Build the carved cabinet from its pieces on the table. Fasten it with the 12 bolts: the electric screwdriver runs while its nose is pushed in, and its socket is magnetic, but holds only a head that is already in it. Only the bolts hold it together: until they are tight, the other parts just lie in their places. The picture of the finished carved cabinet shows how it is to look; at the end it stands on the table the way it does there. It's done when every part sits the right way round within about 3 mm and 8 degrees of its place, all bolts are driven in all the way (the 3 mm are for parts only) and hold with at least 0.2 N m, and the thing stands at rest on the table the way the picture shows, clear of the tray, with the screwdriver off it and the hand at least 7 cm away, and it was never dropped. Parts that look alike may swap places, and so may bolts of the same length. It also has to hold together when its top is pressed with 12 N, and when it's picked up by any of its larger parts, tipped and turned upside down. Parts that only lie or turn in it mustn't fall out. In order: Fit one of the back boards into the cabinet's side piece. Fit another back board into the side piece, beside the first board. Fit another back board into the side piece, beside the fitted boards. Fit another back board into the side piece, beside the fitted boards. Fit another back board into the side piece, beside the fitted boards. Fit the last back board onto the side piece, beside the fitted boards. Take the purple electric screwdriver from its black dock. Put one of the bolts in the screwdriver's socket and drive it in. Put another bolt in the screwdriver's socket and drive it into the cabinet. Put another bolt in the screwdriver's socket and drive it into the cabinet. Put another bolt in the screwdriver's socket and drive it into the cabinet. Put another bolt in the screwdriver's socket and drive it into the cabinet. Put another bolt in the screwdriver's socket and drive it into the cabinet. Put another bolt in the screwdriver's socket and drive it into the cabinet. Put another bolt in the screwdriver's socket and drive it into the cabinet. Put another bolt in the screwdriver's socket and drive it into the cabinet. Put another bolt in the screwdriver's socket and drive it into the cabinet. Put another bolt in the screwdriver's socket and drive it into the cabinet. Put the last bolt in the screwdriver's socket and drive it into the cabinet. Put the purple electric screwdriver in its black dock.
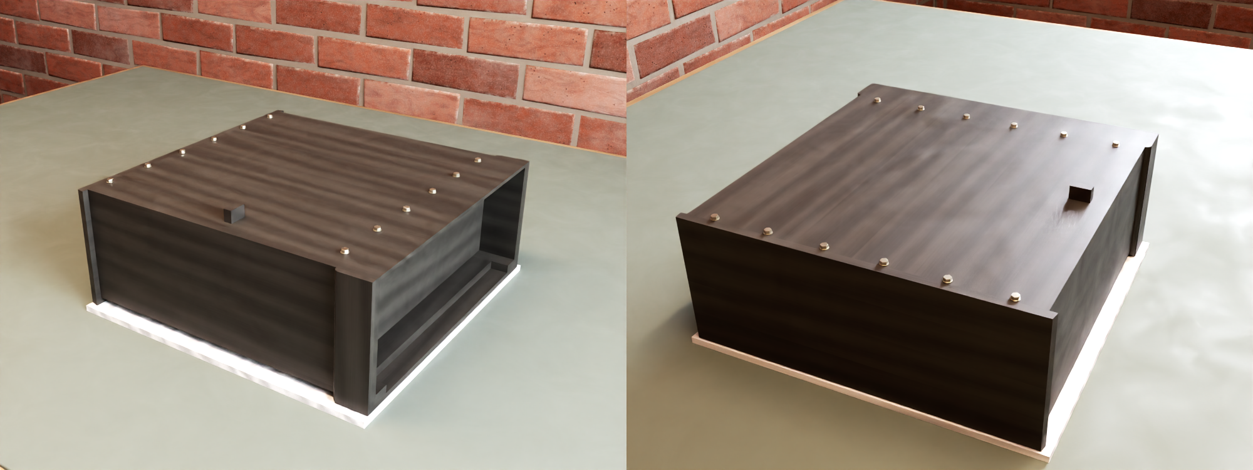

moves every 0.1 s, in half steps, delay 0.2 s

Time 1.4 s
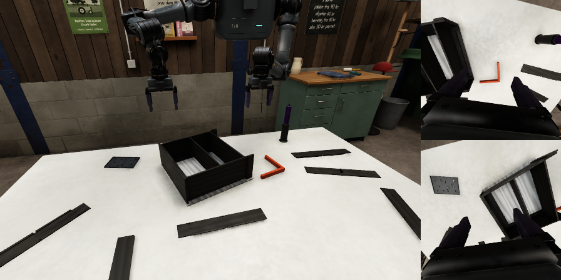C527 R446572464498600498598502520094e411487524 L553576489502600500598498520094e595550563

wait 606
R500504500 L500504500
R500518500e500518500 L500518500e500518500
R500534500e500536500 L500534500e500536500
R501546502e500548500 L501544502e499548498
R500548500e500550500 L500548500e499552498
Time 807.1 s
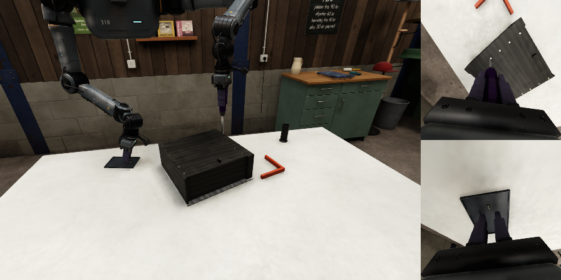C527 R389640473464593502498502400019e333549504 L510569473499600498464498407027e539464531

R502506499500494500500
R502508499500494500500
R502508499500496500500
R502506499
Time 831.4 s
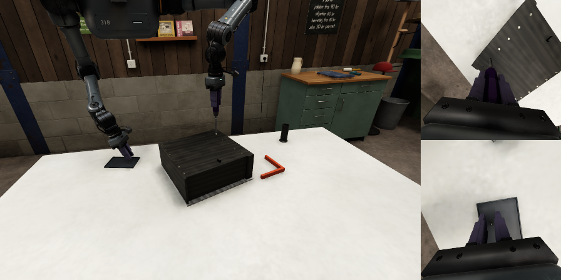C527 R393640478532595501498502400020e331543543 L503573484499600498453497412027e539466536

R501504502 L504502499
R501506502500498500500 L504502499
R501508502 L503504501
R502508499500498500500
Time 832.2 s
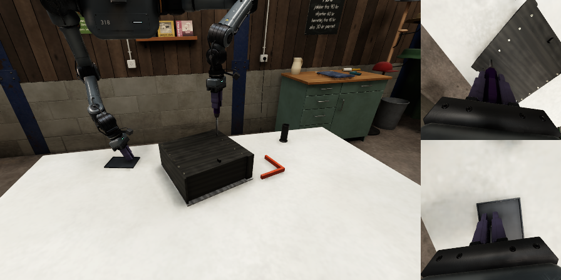C527 R393642479532595502500502400011e331543541 L504575484499600498453497412027e539466536

R500504500e499500498
L500500500e499510504
R502504499e501496496
hold
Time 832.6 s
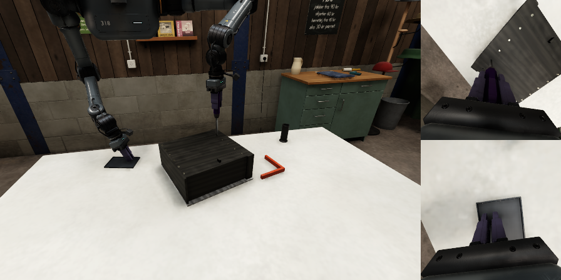C527 R393643479532595502500502400011e331544541 L504576484499600497453497412027e539467536

hold
R500502500500500500489
hold
hold
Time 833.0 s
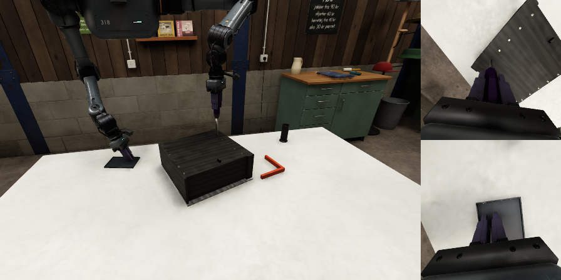C527 R393643479532595502500502400011e331543541 L504576484499600498453498412027e539468536

hold
R501502502
hold
hold
hold
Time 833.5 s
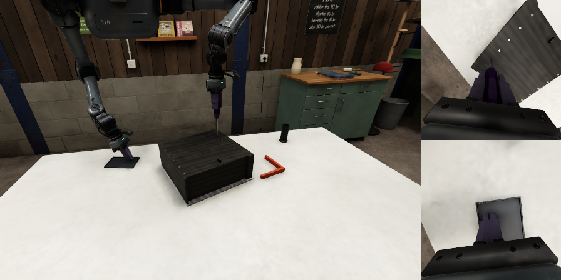C527 R393643479532595502500502400002e331544541 L504576484499600498453497412027e539468536

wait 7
R503500501
R504486499 L500500500
R504468494499498498500 L500504500
R508464487492488496500 L500506500
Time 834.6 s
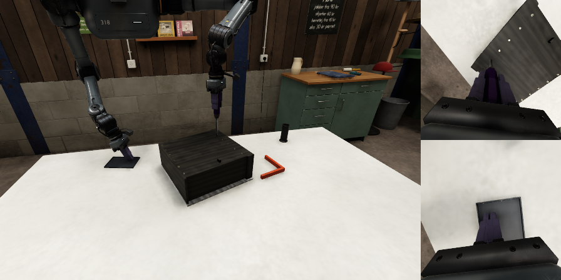C527 R393643479532595502500502400002e331544541 L504576484499600498453497412027e539468536

R513470481486478496500 L500508500
R514476479484474495500 L500510500
R512482479481472494500 L500510500
R509486482479470494500e466502479 L500510500
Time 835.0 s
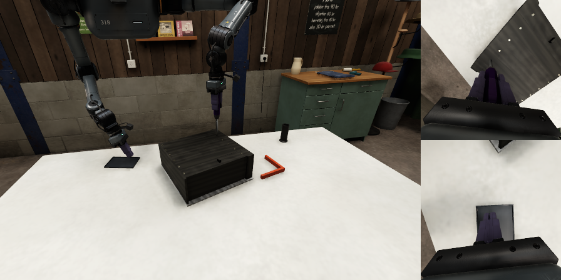C527 R395636477534594500509497400002e329543542 L504577484499600498453498412027e539468536

R510488484478470497500
R510488484478472497500
R512488484478472497500
R510488484478472497500
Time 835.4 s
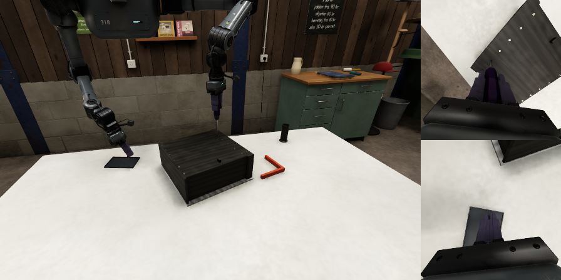C527 R398633472538592492533479408002e323544537 L504578484499600498453498412027e539468535

R510488484478470497500
R510488484476472497500
R509488482477472499500
R510488484477472499500 L501508502
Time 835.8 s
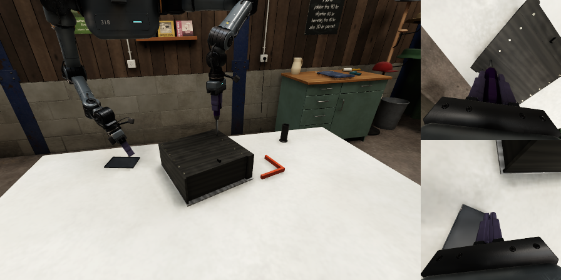C527 R400630468543589486552463423002e317544533 L504578484499600498453498412027e539468535

R512488484477474499500
R510490484475474502500
R509490482475474502500
R509488482475474500500
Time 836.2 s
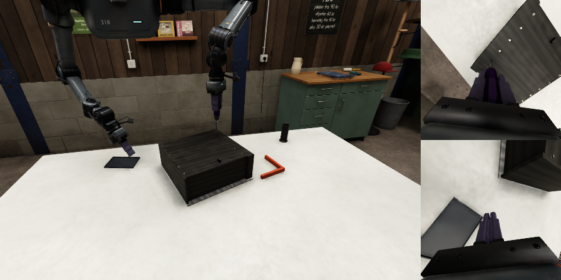C527 R402628464547586479566450444002e313543528 L504578484499600498453498412027e539468535

R510488484475474502500e481498473
R512488484473474502500
R511488482473474502500
R510488484474476504500
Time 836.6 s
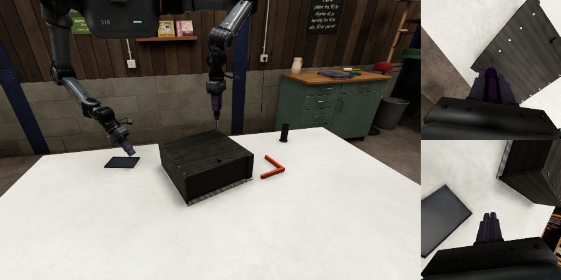C527 R405626460551581473576442469002e309543523 L504578484499600498453498412027e539468535

R510490484472476505500
R512490484472476505500 L500508500
R509490482472478505500
R507488483472478505500
